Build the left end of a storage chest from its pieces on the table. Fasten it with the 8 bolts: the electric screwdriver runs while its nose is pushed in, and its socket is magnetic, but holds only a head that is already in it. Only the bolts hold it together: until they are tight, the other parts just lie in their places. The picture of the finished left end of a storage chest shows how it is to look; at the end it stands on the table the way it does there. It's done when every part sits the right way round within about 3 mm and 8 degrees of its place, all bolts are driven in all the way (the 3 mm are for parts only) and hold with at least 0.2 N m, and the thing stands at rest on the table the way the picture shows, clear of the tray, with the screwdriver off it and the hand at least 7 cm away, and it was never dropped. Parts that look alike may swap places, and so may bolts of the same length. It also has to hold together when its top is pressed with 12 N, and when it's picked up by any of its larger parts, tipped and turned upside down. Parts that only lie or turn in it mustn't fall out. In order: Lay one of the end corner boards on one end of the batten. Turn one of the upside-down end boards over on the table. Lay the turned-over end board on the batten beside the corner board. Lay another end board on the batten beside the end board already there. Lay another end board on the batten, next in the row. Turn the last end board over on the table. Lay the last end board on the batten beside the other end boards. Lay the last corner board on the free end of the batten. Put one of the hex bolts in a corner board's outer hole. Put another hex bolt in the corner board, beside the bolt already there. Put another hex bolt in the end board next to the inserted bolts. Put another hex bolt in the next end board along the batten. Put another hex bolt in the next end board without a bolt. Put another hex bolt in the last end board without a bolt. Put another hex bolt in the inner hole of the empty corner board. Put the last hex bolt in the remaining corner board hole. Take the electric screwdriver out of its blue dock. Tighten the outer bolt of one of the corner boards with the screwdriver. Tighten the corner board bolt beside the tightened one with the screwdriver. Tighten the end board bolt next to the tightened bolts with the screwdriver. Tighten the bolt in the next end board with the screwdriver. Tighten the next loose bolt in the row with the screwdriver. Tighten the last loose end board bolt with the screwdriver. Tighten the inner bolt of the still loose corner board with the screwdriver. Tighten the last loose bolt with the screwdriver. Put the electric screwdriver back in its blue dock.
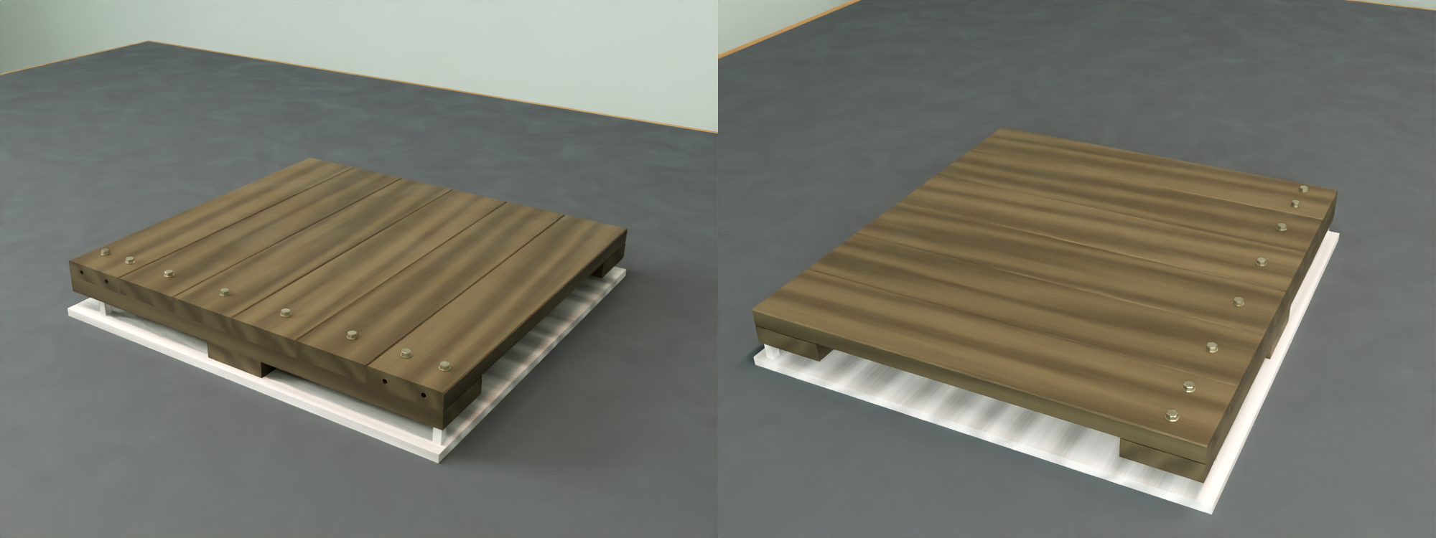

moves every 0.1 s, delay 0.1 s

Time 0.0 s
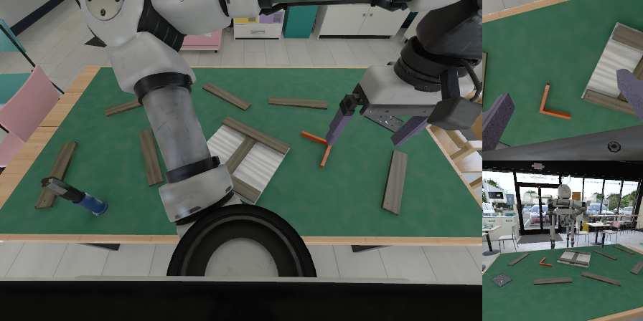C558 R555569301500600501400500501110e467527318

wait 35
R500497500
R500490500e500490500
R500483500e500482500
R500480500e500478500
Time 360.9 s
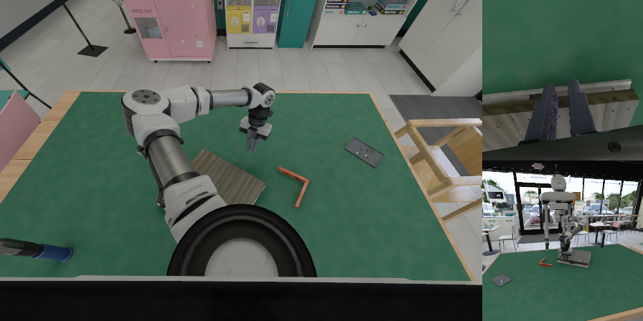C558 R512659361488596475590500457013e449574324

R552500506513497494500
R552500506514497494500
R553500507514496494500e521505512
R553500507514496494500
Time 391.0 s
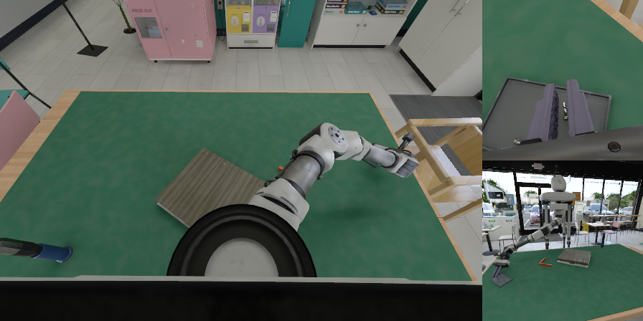C558 R651668373530558575593500463011e551596320

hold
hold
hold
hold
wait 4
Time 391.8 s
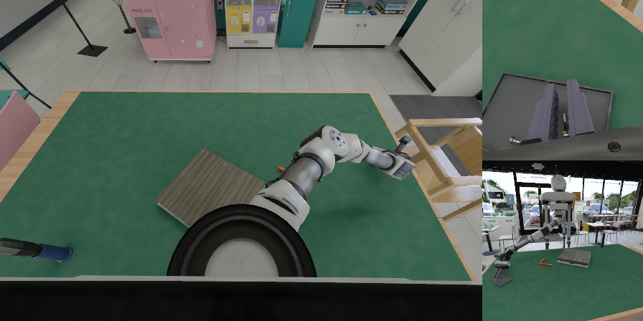C558 R651671373530558575593500463011e552598319

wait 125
R499500497
R497500494500501500500
R495500489e495494506
R493500485500501500500
R494500485500501500500
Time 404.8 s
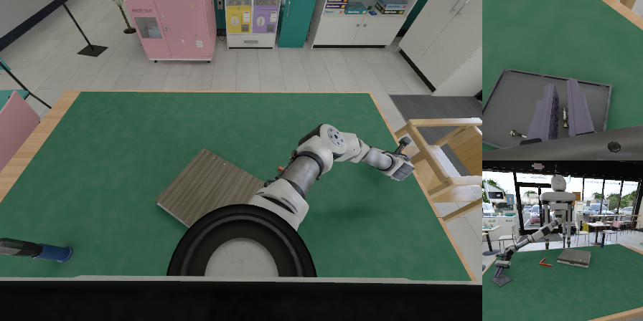C558 R649671371531558575592500462011e551596321

R495500489
R497500495
hold
hold
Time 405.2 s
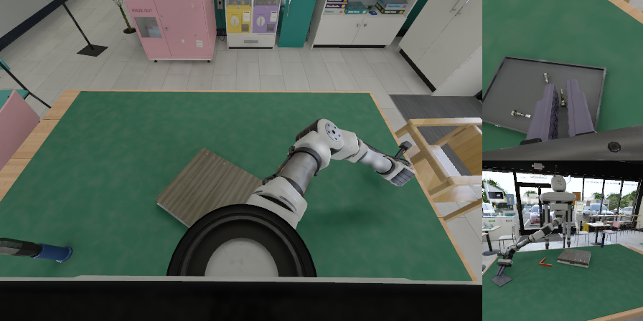C558 R647670366532558575592500461011e549595322

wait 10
R499502500
R498503500500499500500
R498505501
R499505501
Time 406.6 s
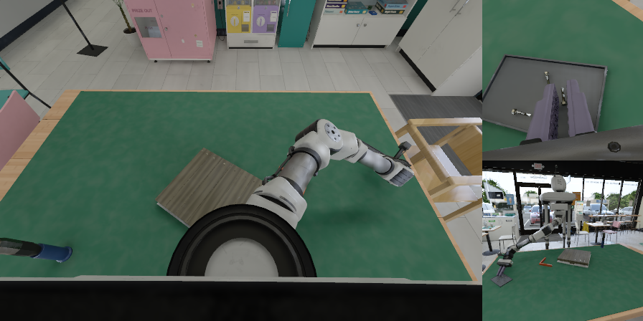C558 R647671366531558575592500461011e549595322

R499505500
R500504500
R500503500
R500503500
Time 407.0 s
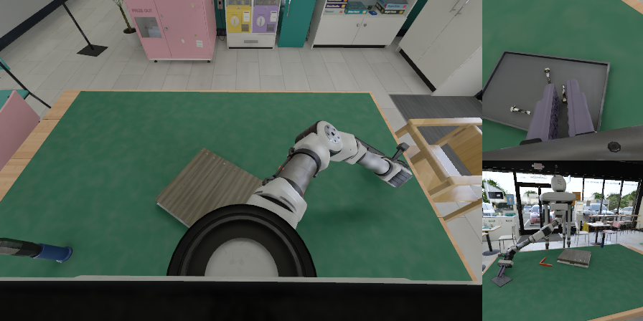C558 R647673366531558575592500462011e549596322

hold
R500502500
R500502500
hold
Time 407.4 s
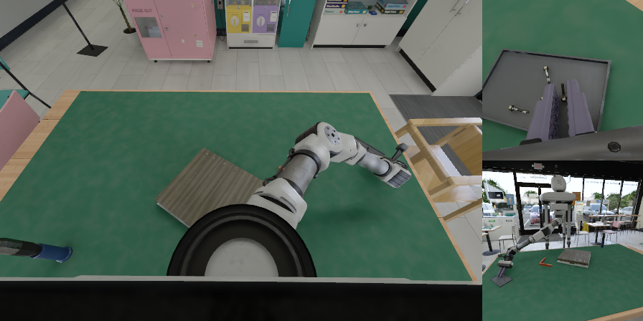C558 R647674366531558575592500462011e549597322

R500502500
R500503500
R500500500
hold
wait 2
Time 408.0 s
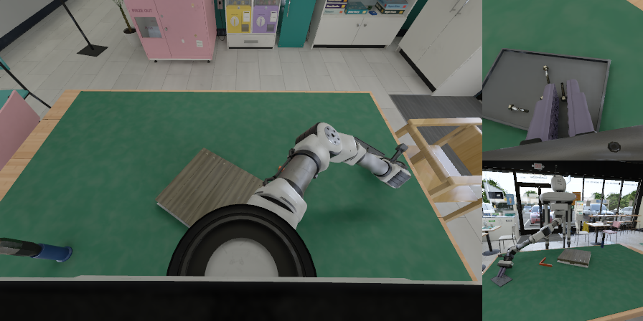C558 R647674366531558575592500462011e549597322

hold
hold
R500500500500500500489
hold
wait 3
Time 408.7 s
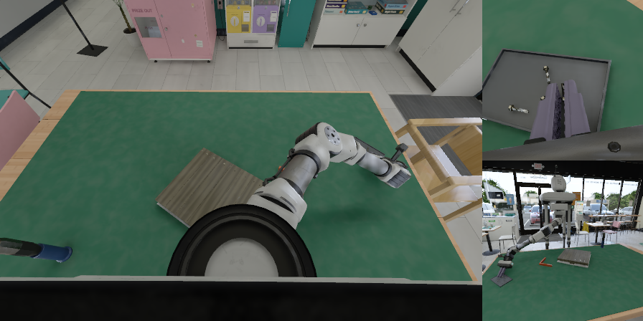C558 R647674366531558575592500462006e549597322

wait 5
R500499500
R500495500
R500488500
R500476500
R500466500
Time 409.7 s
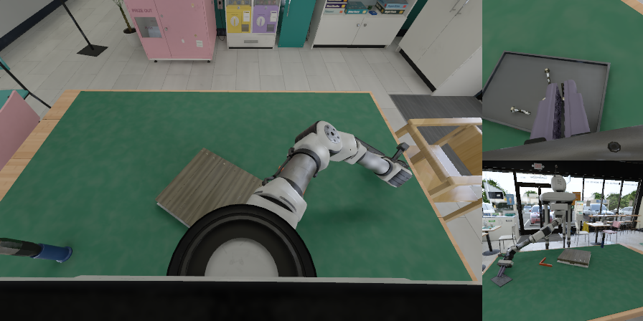C558 R647672366531558575592500462006e548596322

R500461500
R500464500
R500473500
R499483501
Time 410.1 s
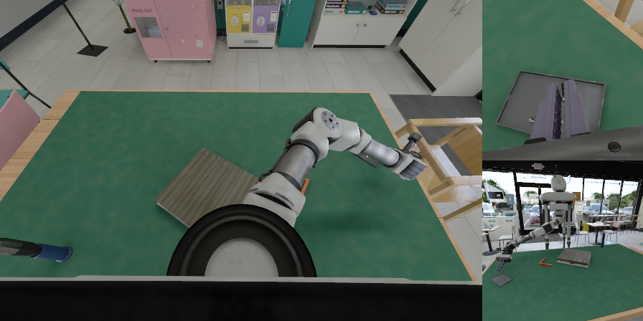C558 R647657366531558575592500462006e546588326

R500493500
hold
hold
R500500500
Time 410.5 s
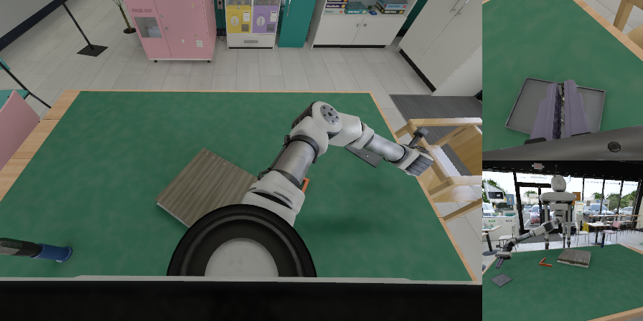C558 R647653366531558575592500462006e545585327

hold
B500499500
B500495500
B500490500
B500485500
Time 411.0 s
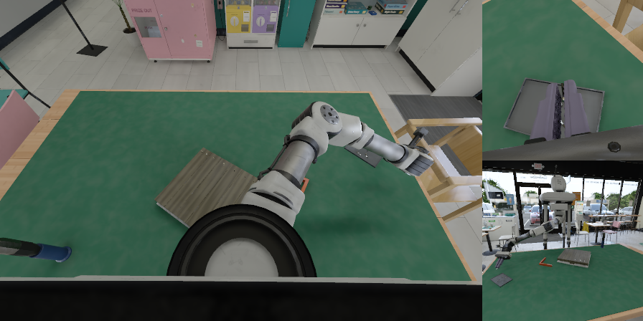C558 R647653366531558575592500462006e545585327

B500480500
B500476500
B500472500
B500468500
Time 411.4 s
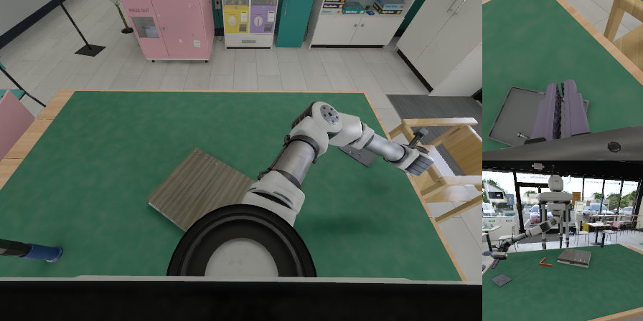C558 R647653366531558575592500462006e543585327

B500464500
B500461500
B500458500
B499456500
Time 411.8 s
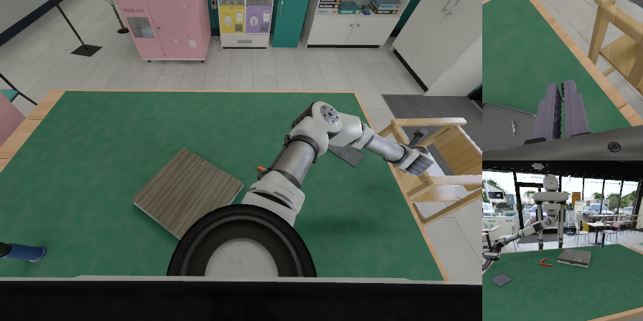C558 R647653366531558575592500462006e543585327

B499455499
B500454499
B500454500
B500454500
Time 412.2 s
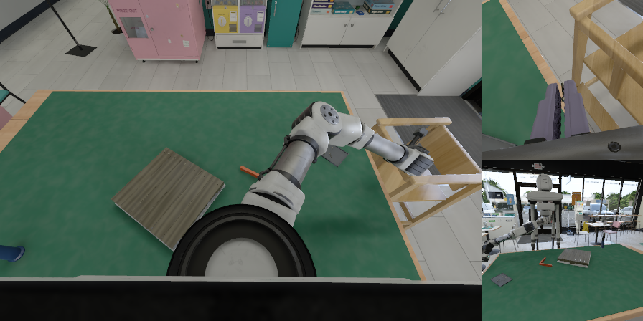C558 R647653366531558575592500462006e542585327

B500455500
B500456500
B500457500
B500460500
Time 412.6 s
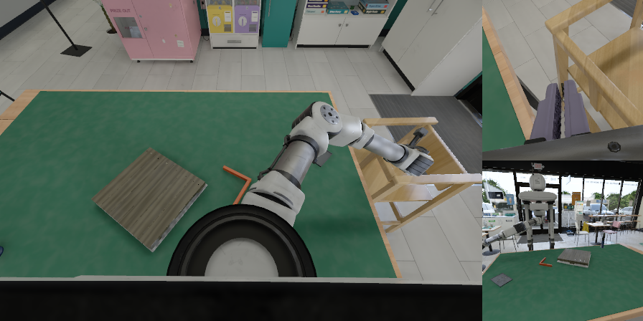C558 R646653366531558575592500462006e542585327

B500463500
B500466500
B500469500
B500474500
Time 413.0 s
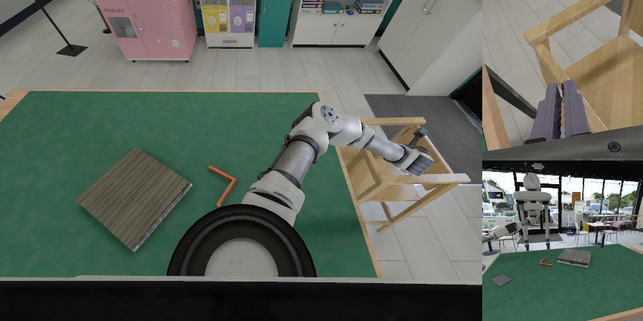C558 R647653366531558575592500462006e543585327

B500479500
B500483500
B500488500
B499493500
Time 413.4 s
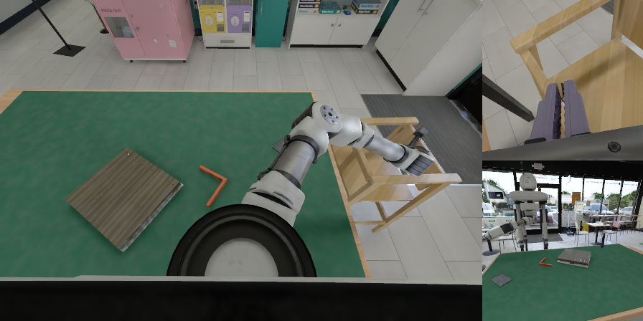C558 R647653366531558575592500462006e544585327

hold
hold
hold
hold
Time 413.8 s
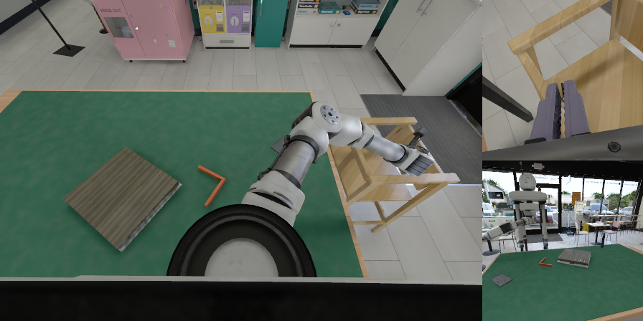C558 R647653366531558575592500462006e545585327

hold
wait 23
R498500500
R494500499499498500500
R486500499498495501500
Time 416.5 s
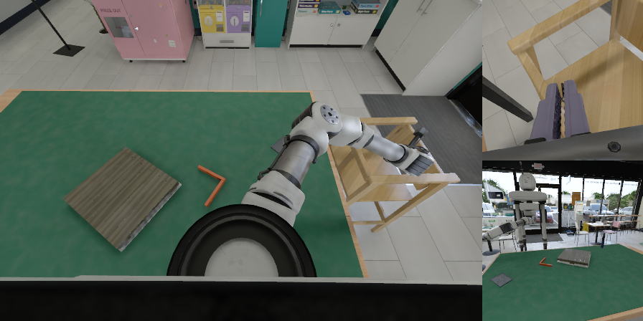C558 R646653366531558575592500462006e544585327

R476500498496492502500
R466501497494488502500
R456501495492485502500
R449501494491483502500
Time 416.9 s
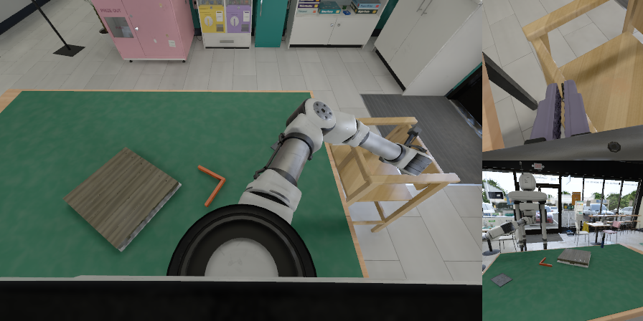C558 R637653365522562575596500471006e540584329

R446501494491482502500e473496512
R446501495491481501500
R447501495490481501500
R447500496490481500500
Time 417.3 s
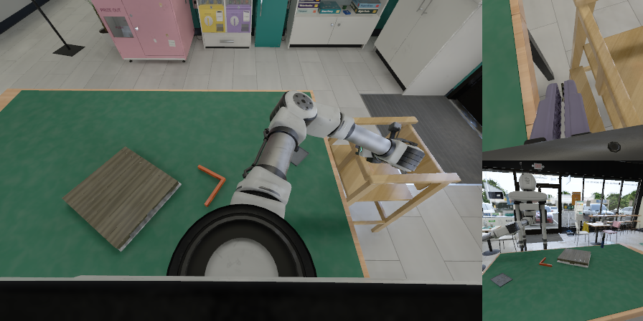C558 R616652363504572570600500495006e530583334

R447501495490482499500
R446501494491482499500
R446501494491481499500
R447501494491481498500
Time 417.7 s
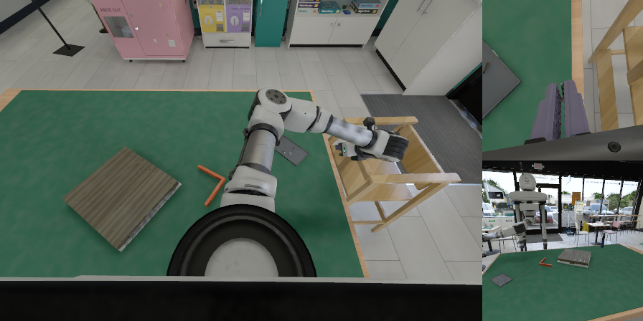C558 R595653361489580558598499520006e515584338

R447501495491481497500
R447501495491482496500
R447501495491482496500
R447501495491482496500
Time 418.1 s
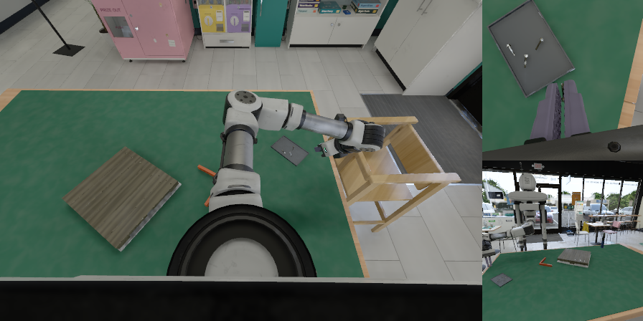C558 R573653359479587544590499544006e497586339

R447501495492482495500
R447501494492482494500
R447501494493482494500
R448500495493482494500
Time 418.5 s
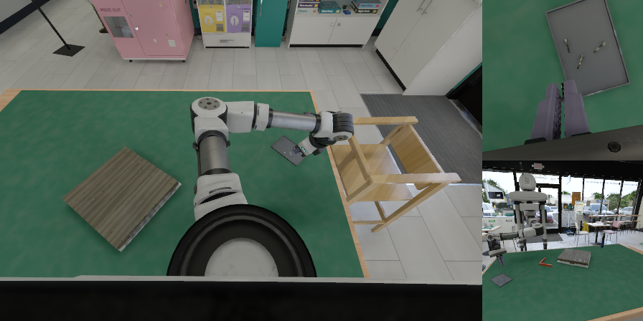C558 R552653356477593528576499565006e476589335

R447500495494482494500
R447500494494482493500
R446500494495482492500
R446501495495482492500
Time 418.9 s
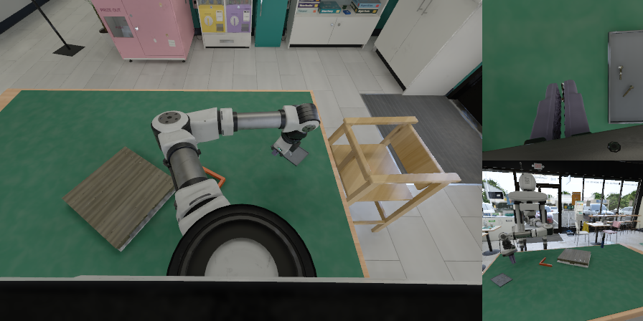C558 R530653354481597514557499582006e454592325

R447501495495482492500
R447501495496482492500
R447501494497482492500
R447501494498482492500
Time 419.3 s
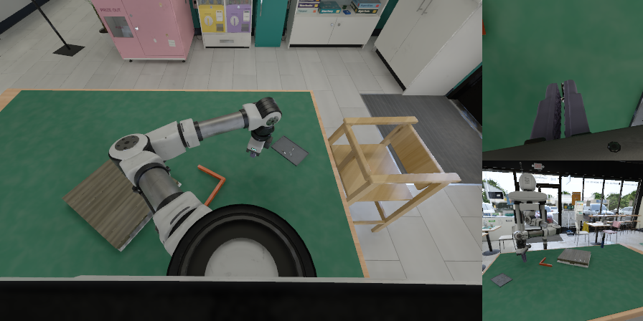C558 R508654352490599504534500594006e434595308

R448501494498482491500
R448501494498482491500
R448501495499482491500
R447501496500483491500
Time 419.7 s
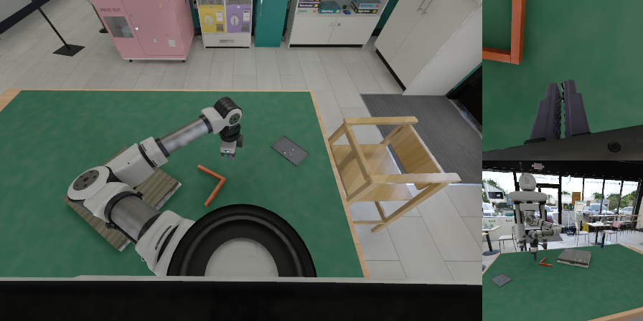C558 R487654349502600500509500600006e421599287

R447501495501483491500
R447500494501482491500
R447500495501482491500
R447500495502482491500e499511457
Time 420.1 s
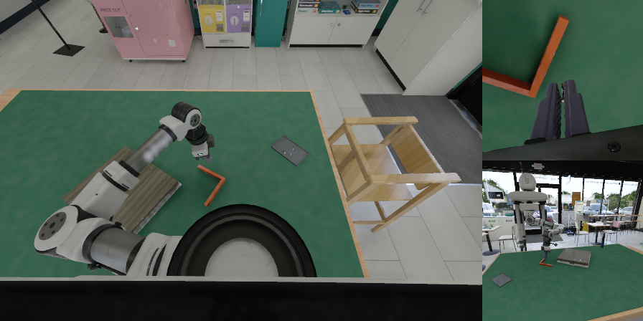C558 R465655347515599503484499599006e415602266

R448501495503482492500
R448501494504482492500
R448500494504483492500
R447500495504483492500
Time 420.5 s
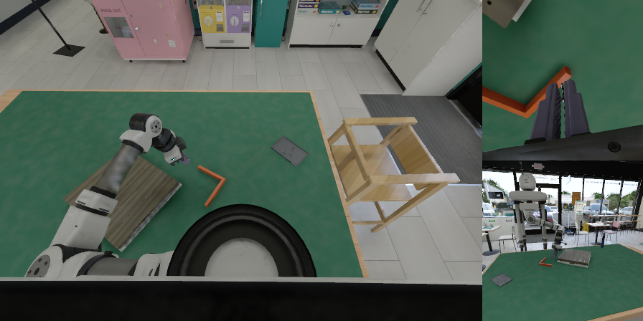C558 R444656345525596512459499591006e415607250

R447500495505482493500
R448501495505482493500
R451501494505483494500
R457501495505485495500
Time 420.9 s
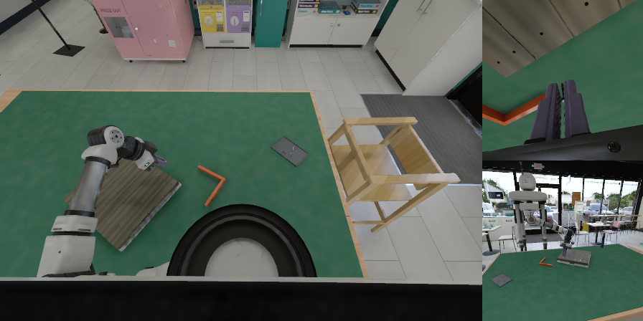C558 R422656343531592525438500579006e416609239

R466502496505489496500e505509491
R476504498504492497500
R486509499502495499500
R493511499
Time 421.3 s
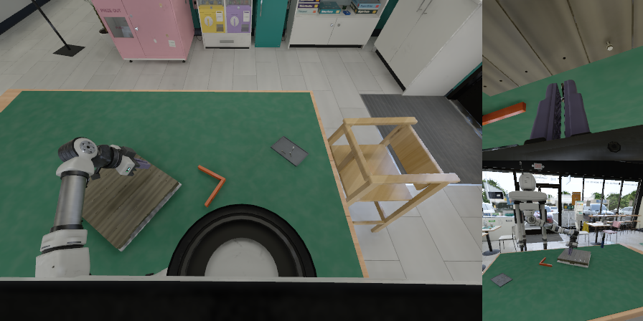C558 R408657341532587536426500567006e418613235

R498513500500499500500
R499510500
R500506500
hold
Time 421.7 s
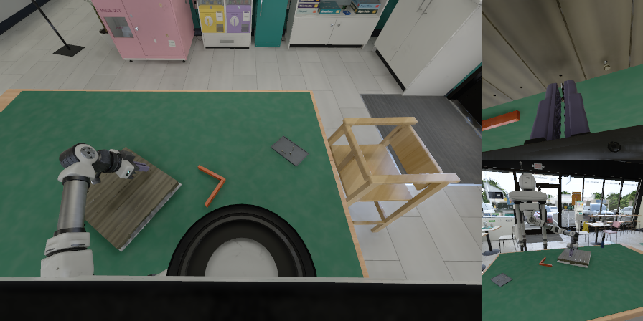C558 R406661341531587538424499565006e419615235

hold
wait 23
R500501500
R500502500
R500502500
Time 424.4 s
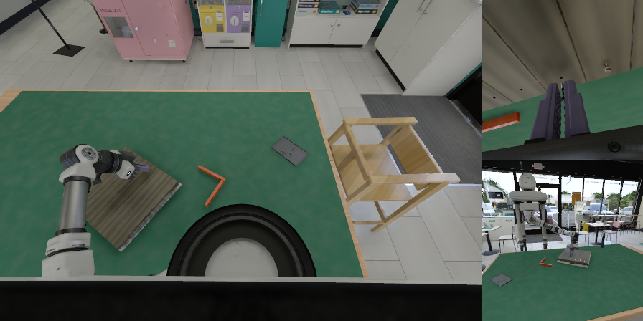C558 R406662341531587538424499565006e419615235

R500502500
R500502500
R500503500
R500503500
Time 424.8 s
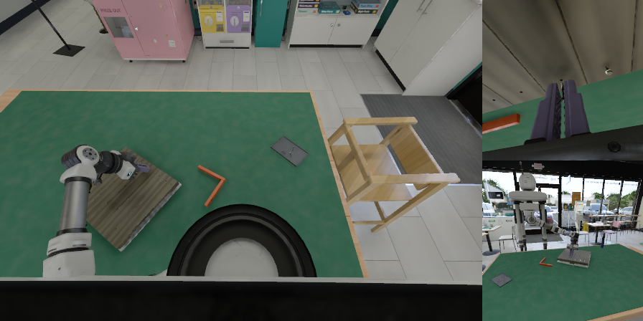C558 R406663341531587538424499565006e419615235

R500503499
R500502499
R500502500
R500502500
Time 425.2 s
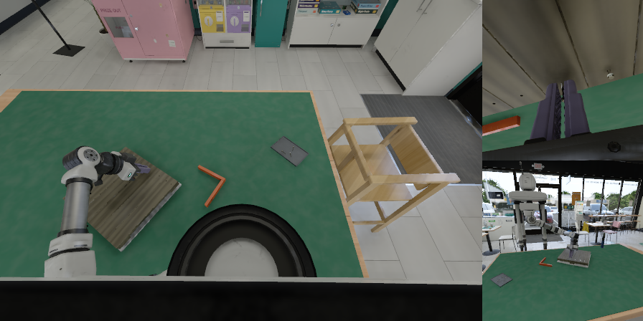C558 R406664341531587538424499565006e420616235

R500502500
hold
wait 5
R500501500
hold
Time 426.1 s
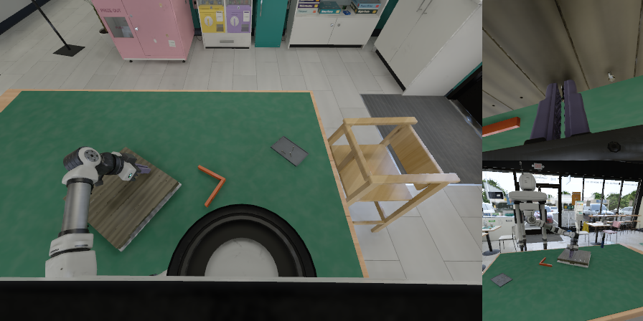C558 R406664341531587538424499565006e420616235

R500501500
R500501500501500500515
R500501500501500500507
hold
